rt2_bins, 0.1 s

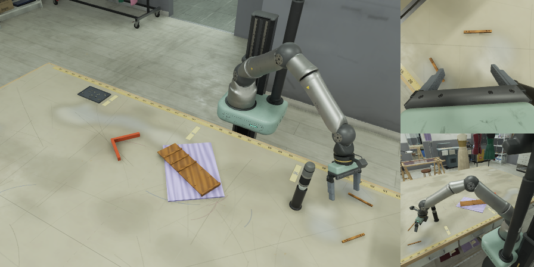R 453 581 89, 26 34 -90, 80 -61 0, 110. Base. Camera 1443 446 1030, -69 -33 -65, -47 88 5

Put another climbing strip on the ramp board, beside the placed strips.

0 142 138 128 137 121 126 0 128 128 128
